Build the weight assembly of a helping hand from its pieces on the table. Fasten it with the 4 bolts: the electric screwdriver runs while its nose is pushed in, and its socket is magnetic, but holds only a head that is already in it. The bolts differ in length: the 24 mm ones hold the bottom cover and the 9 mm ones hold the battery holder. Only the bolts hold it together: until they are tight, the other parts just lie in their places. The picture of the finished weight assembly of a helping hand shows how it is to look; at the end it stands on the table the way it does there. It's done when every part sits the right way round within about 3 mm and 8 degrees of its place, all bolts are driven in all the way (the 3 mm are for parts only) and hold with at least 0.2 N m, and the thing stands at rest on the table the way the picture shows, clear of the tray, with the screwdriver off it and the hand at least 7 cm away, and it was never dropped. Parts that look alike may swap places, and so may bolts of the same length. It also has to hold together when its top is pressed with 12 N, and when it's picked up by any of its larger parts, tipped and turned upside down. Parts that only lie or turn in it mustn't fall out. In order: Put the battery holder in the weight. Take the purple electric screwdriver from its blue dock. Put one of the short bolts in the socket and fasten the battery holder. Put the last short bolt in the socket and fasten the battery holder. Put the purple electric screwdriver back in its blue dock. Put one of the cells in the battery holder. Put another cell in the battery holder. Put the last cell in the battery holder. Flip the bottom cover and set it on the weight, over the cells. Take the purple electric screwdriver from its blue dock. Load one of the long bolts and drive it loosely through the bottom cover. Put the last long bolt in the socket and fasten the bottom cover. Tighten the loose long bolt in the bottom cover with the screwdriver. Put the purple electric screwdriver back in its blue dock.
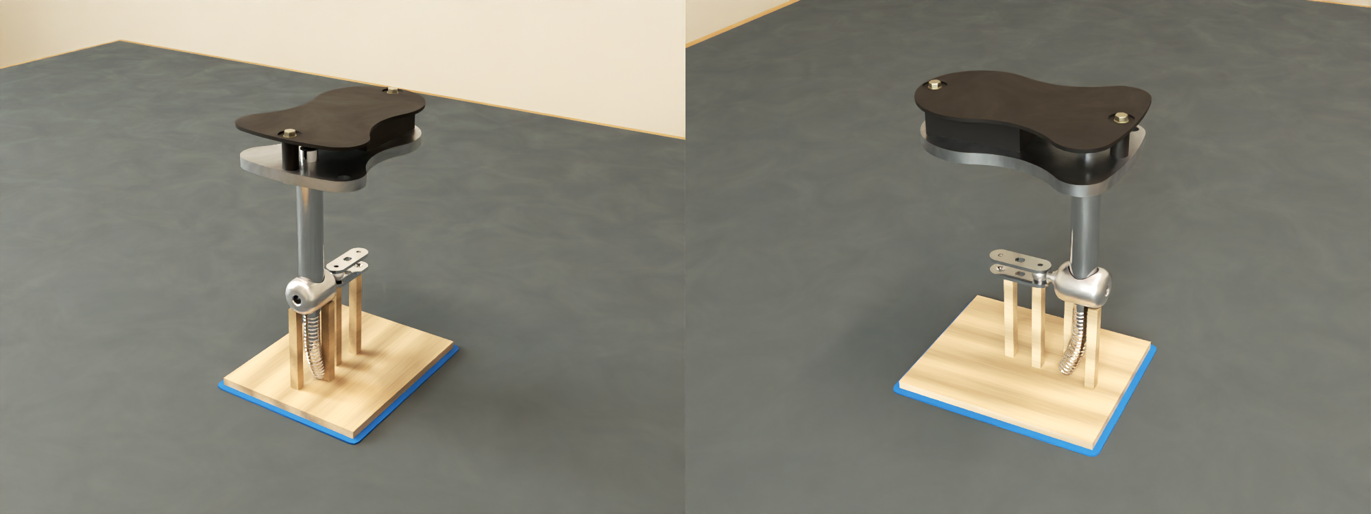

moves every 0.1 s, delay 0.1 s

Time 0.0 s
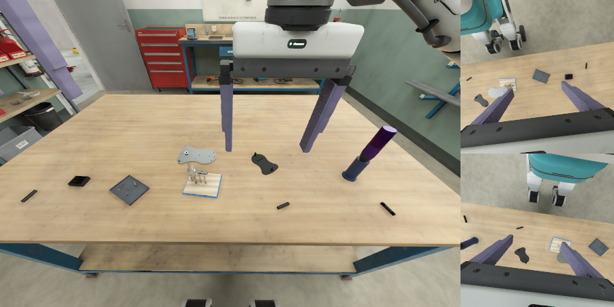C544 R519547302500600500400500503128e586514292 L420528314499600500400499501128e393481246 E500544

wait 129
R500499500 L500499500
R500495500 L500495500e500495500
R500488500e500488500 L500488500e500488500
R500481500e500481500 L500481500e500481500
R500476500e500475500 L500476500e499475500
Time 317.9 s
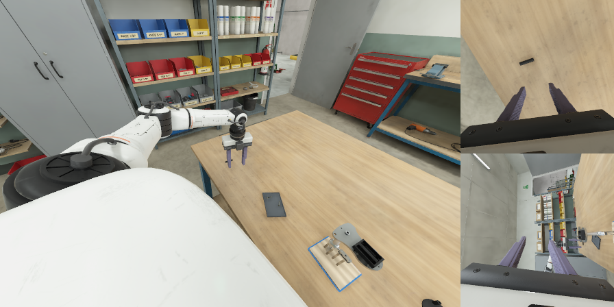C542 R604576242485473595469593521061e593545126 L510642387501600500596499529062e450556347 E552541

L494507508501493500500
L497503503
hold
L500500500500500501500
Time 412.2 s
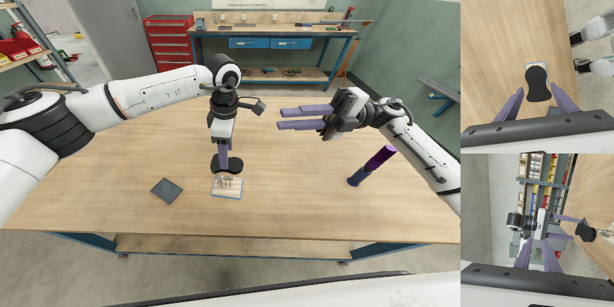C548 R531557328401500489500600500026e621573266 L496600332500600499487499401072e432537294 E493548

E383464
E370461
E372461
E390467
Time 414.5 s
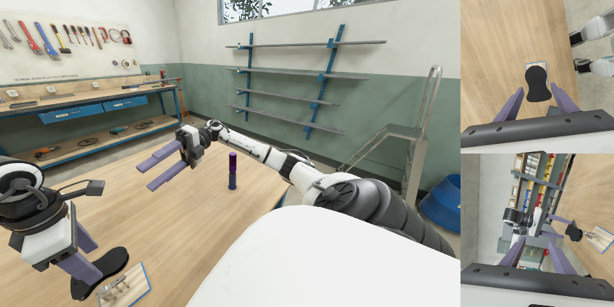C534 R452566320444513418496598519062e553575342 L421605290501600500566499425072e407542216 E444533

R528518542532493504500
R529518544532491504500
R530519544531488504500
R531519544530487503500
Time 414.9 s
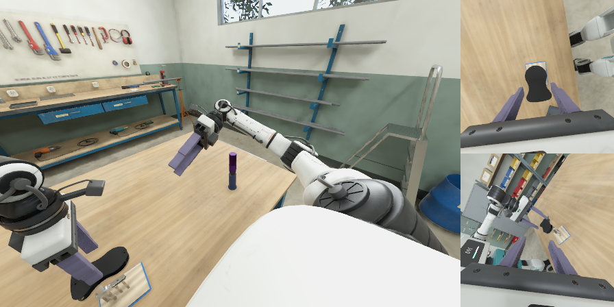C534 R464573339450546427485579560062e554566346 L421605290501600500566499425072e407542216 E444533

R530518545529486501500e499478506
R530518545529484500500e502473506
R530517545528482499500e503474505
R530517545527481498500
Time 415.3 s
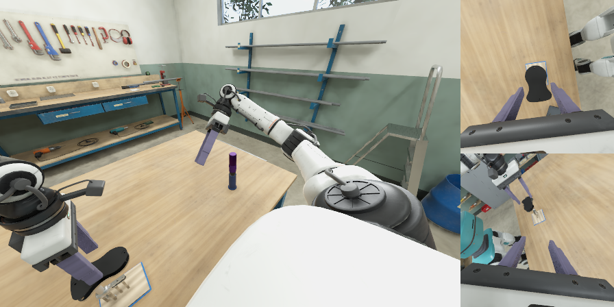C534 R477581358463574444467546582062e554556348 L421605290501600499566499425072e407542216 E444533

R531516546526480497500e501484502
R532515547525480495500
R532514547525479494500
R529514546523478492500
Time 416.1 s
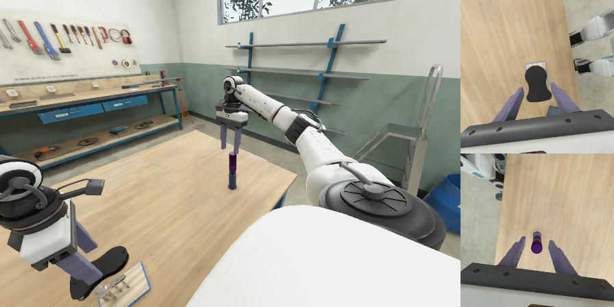C534 R503592396497600493422502563062e556547349 L421605290501600499566499425072e407542216 E444533

R504503508504497498500
hold
hold
hold
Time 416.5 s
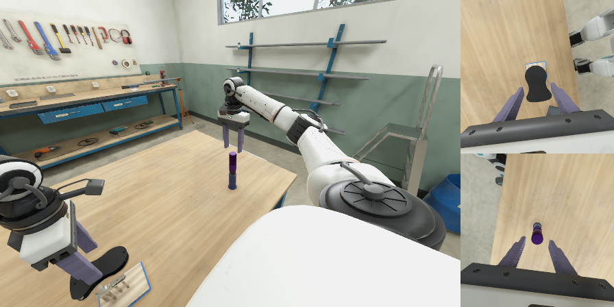C534 R506593401501600500418501558062e556547349 L421605290501600499566499425072e407542216 E444533

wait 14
R500501500
R500504500
R500510499500500500497
R500519499500500500507
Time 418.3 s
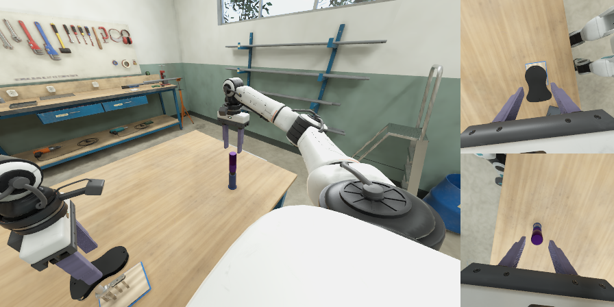C534 R506594400501600500418501558062e557547349 L421605290501600499566499425072e407542216 E444533

R500526500500500500504
R500532501
R500535500500500500505
R500535500
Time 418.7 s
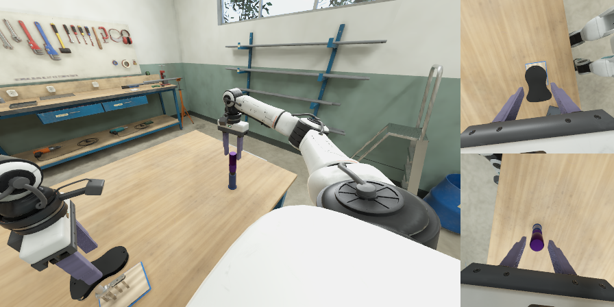C534 R506604400501600500418501558059e558550348 L421605290501600499566499425072e407542216 E444533

R500531501
R500525500
R500519500
R500512500
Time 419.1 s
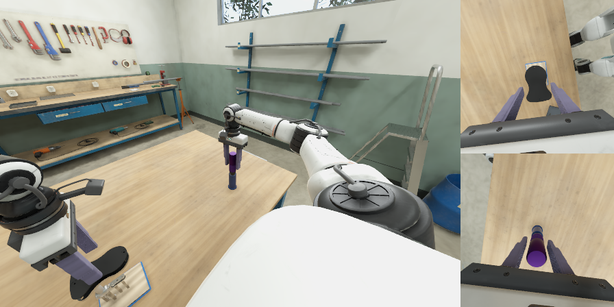C534 R506618400501600500418501558054e559553348 L421605290501600499566499425072e407542216 E444533

R500506500
hold
hold
R500499500500500501460
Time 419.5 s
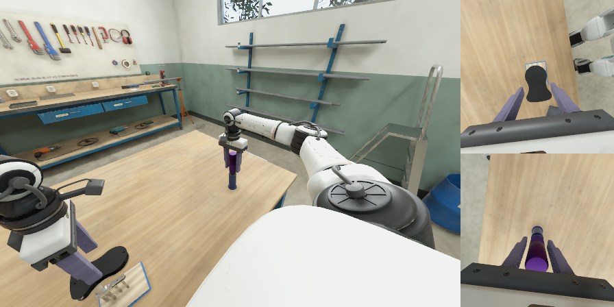C534 R506622400501600500418501558054e559554348 L421605290501600499566499425072e407542216 E444533

R500500500500500500460
R500500500500500500460
R499500500500500500460
R500500500500500500490
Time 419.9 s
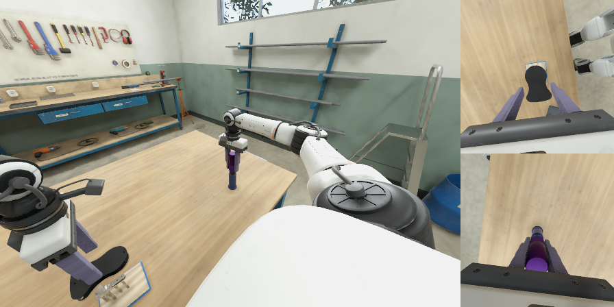C534 R506622400501600500418501558037e559554348 L421605290501600499566499425072e407542216 E444533

R500500500500500500490
R500500500500500500490
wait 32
E501500
E515504
E542512
E575522
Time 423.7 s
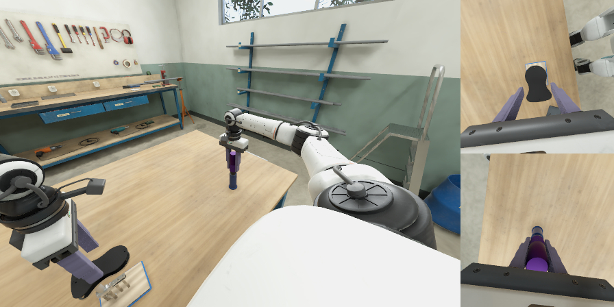C534 R508622400501600500419501559037e561554347 L422605291501600499565499424072e407542218 E445533

E606531
E629537
E642541
E642541
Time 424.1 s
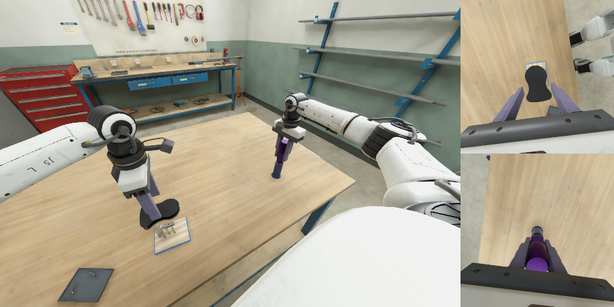C540 R576619385501600500449501586037e603551315 L454602318501600499530499405072e411539257 E468540

E631538
E608531
E576522
hold
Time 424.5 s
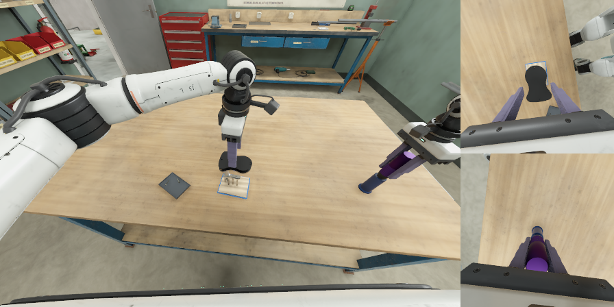C550 R651615319500600499505501600037e635548246 L512598332500600499472499404072e443536304 E502550

hold
hold
hold
hold
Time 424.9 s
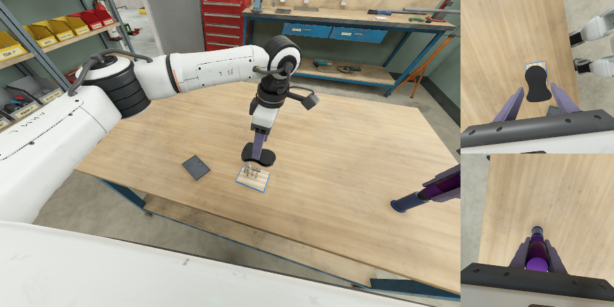C553 R662614298500600499519501598037e636547227 L527597330500600499458499409072e454535313 E510552

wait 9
R500499500 L500500500500500500494
R500498500 L497498501
R500495500 L493495502
R500488500 L485495505500500500494
R500481500 L477496507
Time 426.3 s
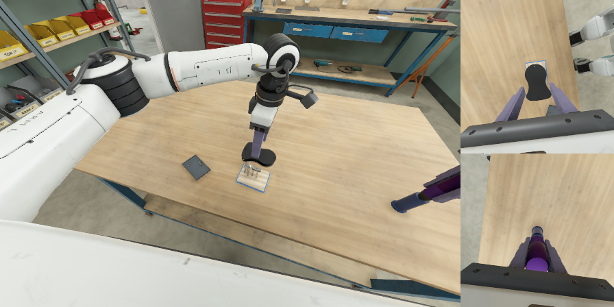C553 R662614297500600499520501598037e636547227 L525597331500600499458499409066e453534313 E510552

R500472500 L469499510500502500494
R499465500 L464503511500506500500
R498460500 L461511512500512500494
R496459500 L460517513500517500500
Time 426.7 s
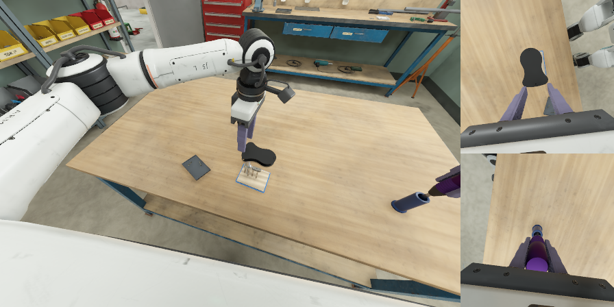C553 R662603297500600499520501598037e636544227 L513596335500600499454499411054e441535314 E510552

R488462500 L460522513500523501494
R478467499 L461524513500529501500
R468474498 L463525512500532500494
R460482498 L464527512500533500500
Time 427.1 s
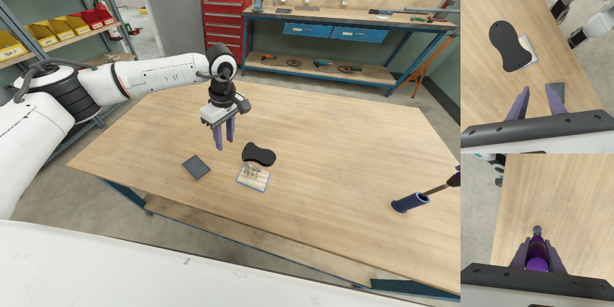C553 R657587297501600499520500598037e637540228 L496605341499600500427499432042e426539312 E510552

R453488498 L465528512500533500494
R450491497 L467528511500533500500
R449494497 L467530511500533501494
R449495498e499499504 L468530511500533501500
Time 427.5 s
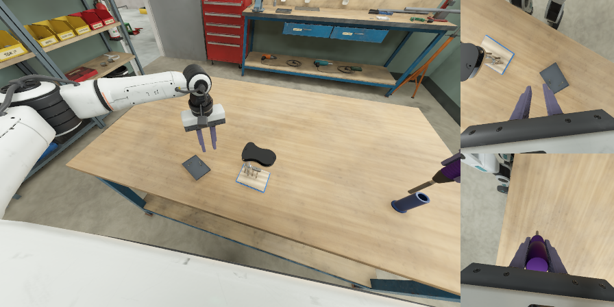C553 R638581296501600500520500598037e637540226 L481618346500600500403500476030e415544308 E510552

R448496498 L469531510500533500494
R447497498e498497510 L471531509501532500500
R448499498e498495513 L476528508501527500494
R448499498e497494516 L482522506500522500500
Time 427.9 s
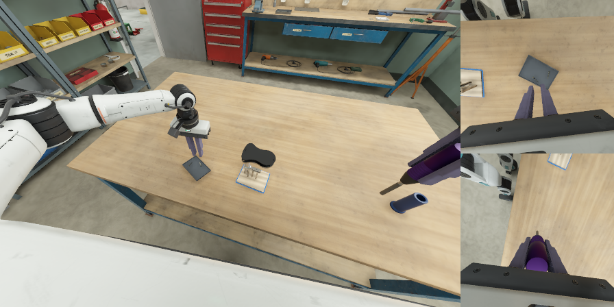C553 R615581296501600499520500598037e636541229 L467633351499600500403499525018e409549305 E510552

R448500498e495494520 L487516503500515500500
R448500499e493493523 L492510503501510500500
R448500498e492492526 L496506501e498503500
R448501498e490489529
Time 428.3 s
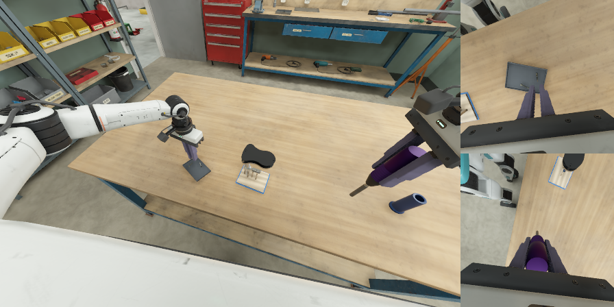C553 R592583295501600500520500598037e634540238 L461642353499600500413499549012e408552304 E510552

R448500498e486489531 L500499500500500500503
R447499498 Le500499500
R447502497e479494536 L500501499
R448502497e477484534 Le498503500
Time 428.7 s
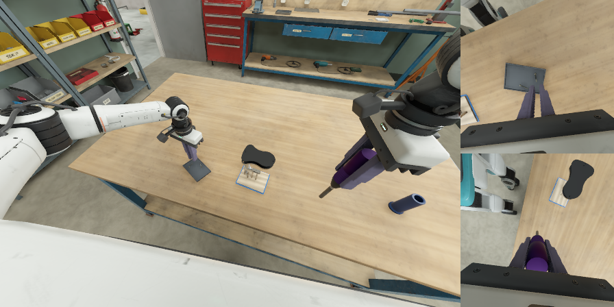C553 R569583295500600500520500598037e628536253 L461642353499600501413499550012e408552304 E510552

R449499498 L500499501500500500494
R451500497e470492533
R456498499
R464499499 L500500499500500500504
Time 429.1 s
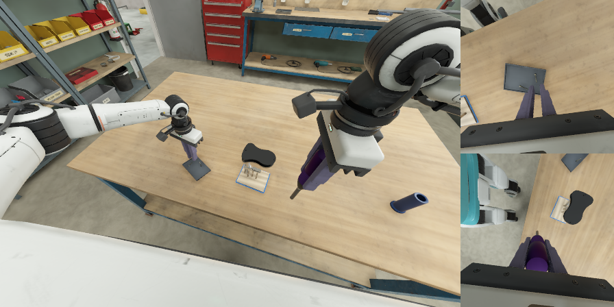C553 R547582293500600499520501598037e616529269 L461640353499600500413499550015e408551304 E510552

R475498499
R484499499
R492499500
hold
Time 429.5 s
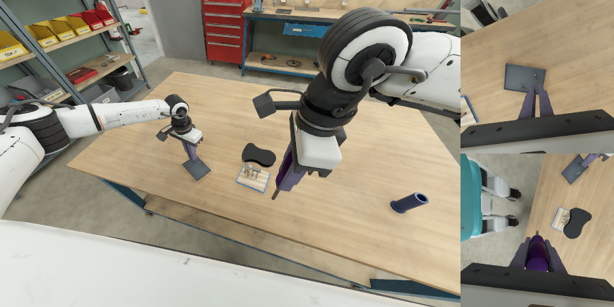C553 R535582293500600499520501598037e606528276 L461640353499600500413499550009e408551304 E510552

hold
L500500500
hold
hold
hold
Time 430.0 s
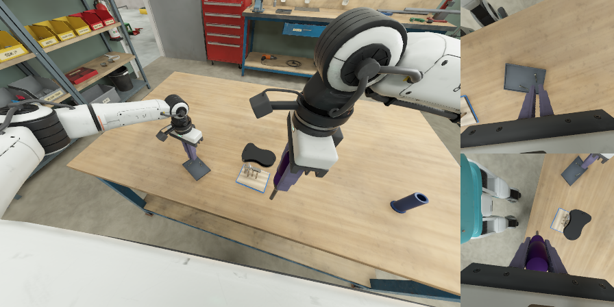C553 R534582293500600499520501598037e606528277 L461640353499600500413499550009e408551304 E510552

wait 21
L499501498
L498502496
L496505493
L494507490500501500500
L494507491
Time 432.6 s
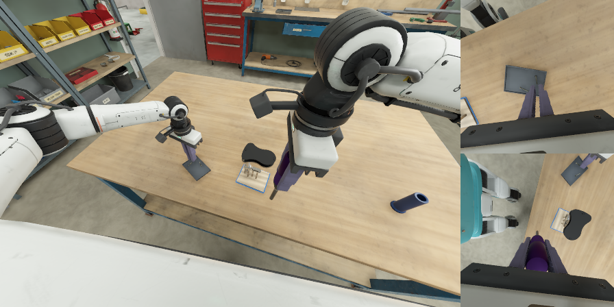C553 R534582293500600499520501598037e606528277 L460641351499600500413499550009e406551303 E510552

L497506494
L498507497
L499507499
L500504500
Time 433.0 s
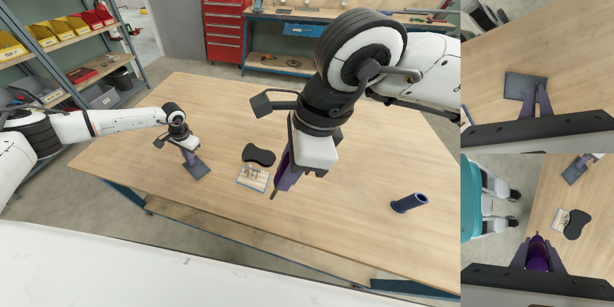C553 R534582293500600499520501598037e606528277 L458645348499600500414499550009e404553301 E510552

L500502500
L500501500
hold
hold
L500501500500500500491
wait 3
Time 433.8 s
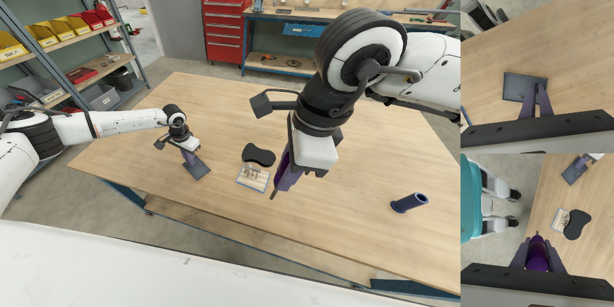C553 R534582293500600499520501598037e606528277 L458646348499600500414499550009e405553302 E510552

hold
hold
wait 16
R499499500
R495500501 L500499500
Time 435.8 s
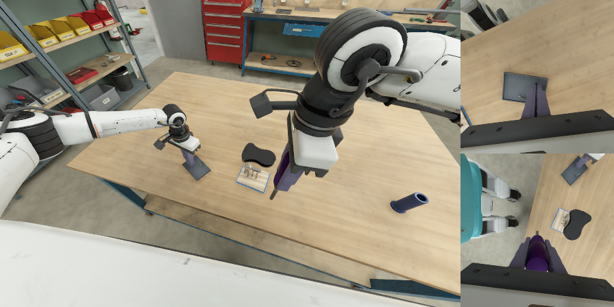C553 R534582293500600499520501598037e606528277 L459646348499600500414499550002e405553302 E510552

R490501502 L501496499500499499500
R483502503 L504492497500496497500
R479503503 L509489493498492494500
R477503503 L516486488496487490500
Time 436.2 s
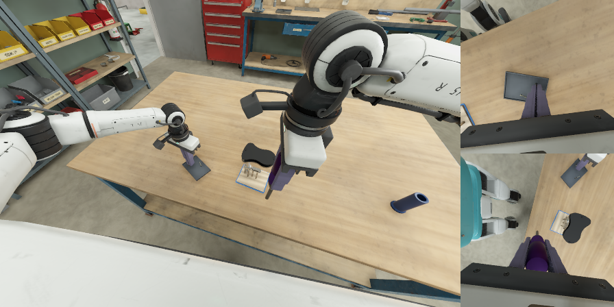C553 R530583294500600499520501598037e602528279 L459644348501600500412501548002e403553301 E510552

R478503503 L521485483494482486500
R483502503 L526485478492478483500
R489501502 L530485475490475480500
R495500501 L532487474487474480500
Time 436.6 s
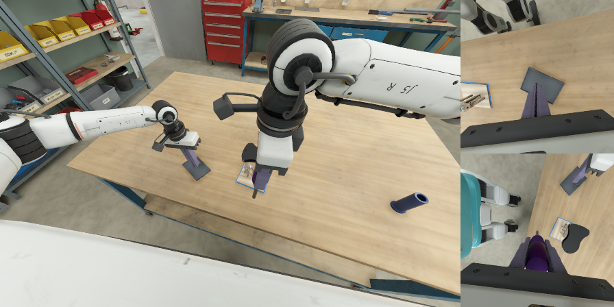C553 R521584296500600499520501598037e594528284 L468638341521598495405522523002e397553297 E510552

L533488473485474480500
L534489473482475480500
L533491474481477480500
L534492474479479481500e492511488
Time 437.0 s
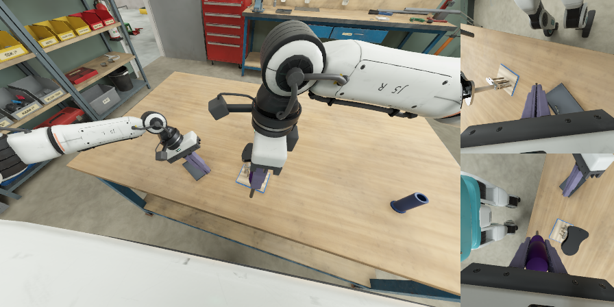C553 R520585296500600499520501598037e593528284 L482632329552585489416549477002e390556290 E510552

L534492473477480482500
L533492472475481482500
L531492472474483482500
L530493472473486482500
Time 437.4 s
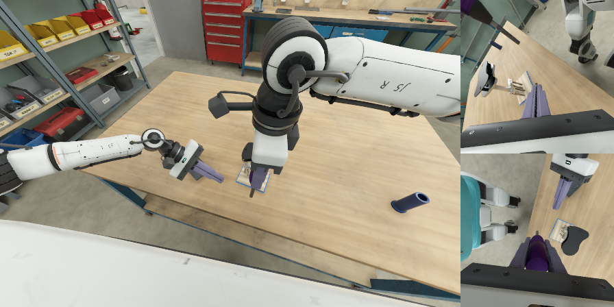C553 R520584296500600499520501598037e593528284 L497628317577561483444553436002e388562284 E510552

L530492473472487482500
L530492474471489483500
L528492475472492484500
L524492478476494486500
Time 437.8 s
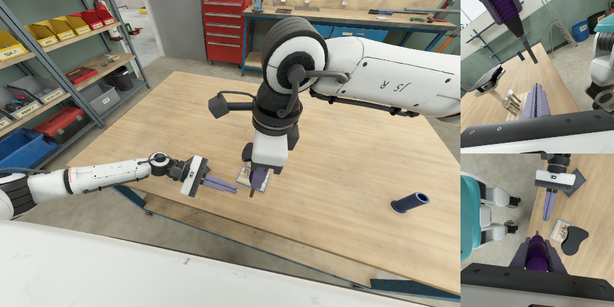C553 R520584296500600499520501598037e593528284 L510625304593531480471529409002e390574278 E510552

L519493482480496488500
L514495488486498492500
L509497493491499495500
L504498496
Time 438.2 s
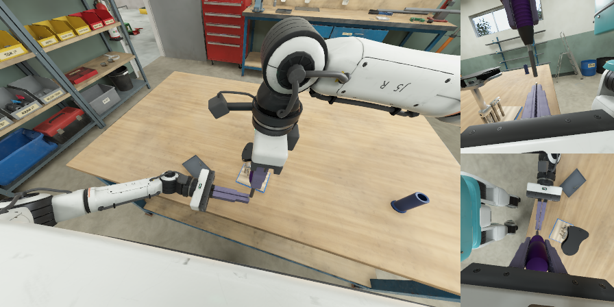C553 R520584296500600499520501598037e593528284 L519622296598508480480503402002e395584273 E510552

hold
hold
hold
hold
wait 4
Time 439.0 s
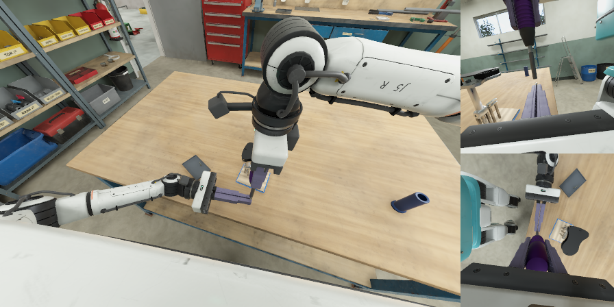C553 R520584296500600499520501598037e593528284 L520622295598505481480500402002e396585272 E510552

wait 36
R500501500
R500504500
R500505499
R500504499
R500504500
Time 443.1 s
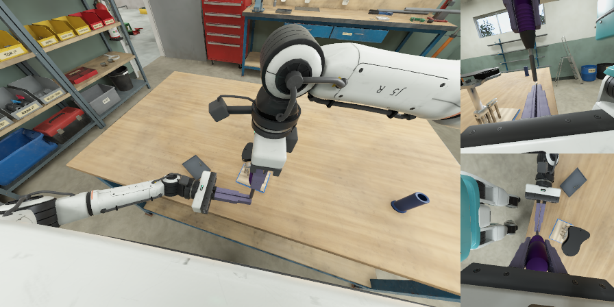C553 R520586296500600499520501598037e593529284 L520622295598505481480500402002e396585272 E510552

R500504500
R500504500
R500504500
R500505500
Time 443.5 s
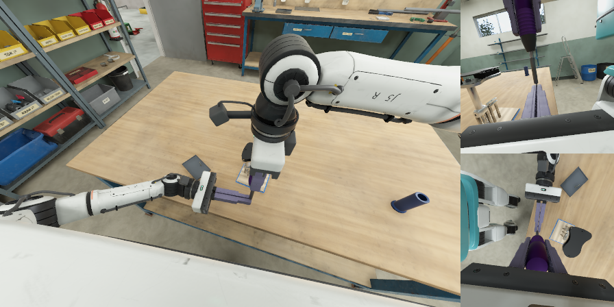C553 R519588296500600499520501598037e593530284 L520622295598506481481500402002e396585272 E510552

R501505500
R501504500
hold
hold
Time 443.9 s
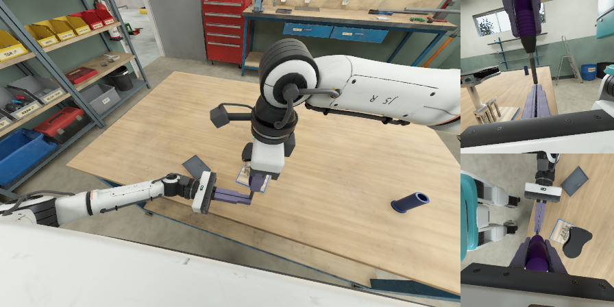C553 R520589296500600499520501598037e593530284 L520622295598507481481500402002e396585272 E510552

hold
hold
L500498500
R500502499
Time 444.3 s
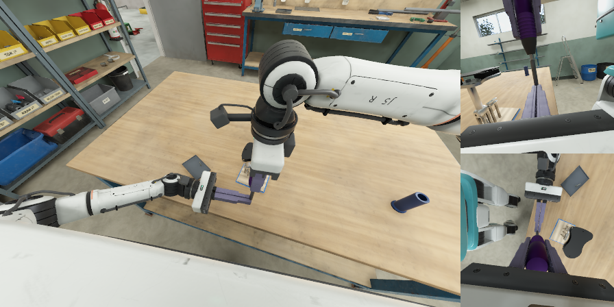C553 R520589296500600499520501598037e593531284 L520622295598506481481500402001e396585272 E510552

R500501499
R500500499
R500499500
R500499500
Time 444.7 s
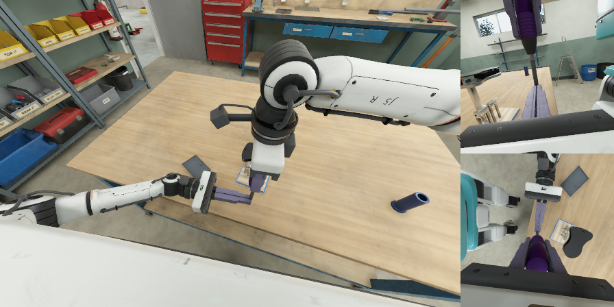C553 R520589296500600499520501598037e593530284 L520622295598506481480500402001e396585272 E510552

hold
hold
hold
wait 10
L500500500500500499515
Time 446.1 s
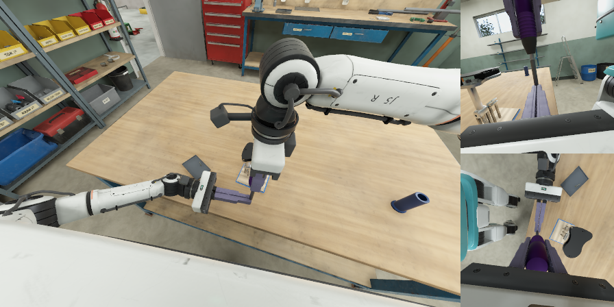C553 R520589296500600499520501598037e593530284 L520622295598506481480500402001e396585272 E510552

L500500500500500499510
hold
hold
hold
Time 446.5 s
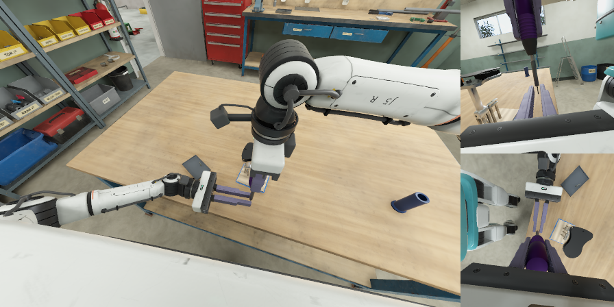C553 R520589296500600499520501598037e593530284 L520621295598505481480501402016e396585272 E510552

hold
hold
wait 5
R500497500
R500495500
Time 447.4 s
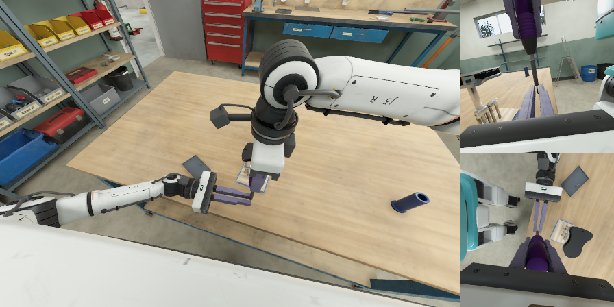C553 R520589296500600499520501598037e593530284 L520622295598505481480500402011e396585272 E510552

R499491500
R499486500
R499482500
R500481500
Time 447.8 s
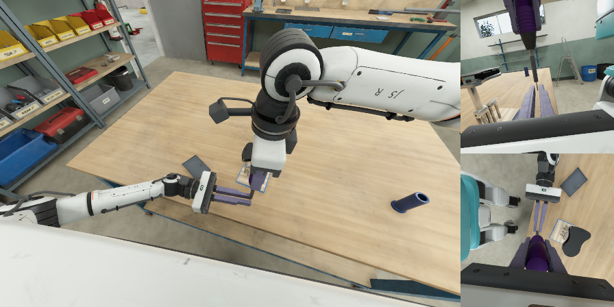C553 R520585296500600499520501598037e593529284 L520622295598505481480500402011e396585272 E510552

R500485500e500489499
R500490500
R500495500
hold
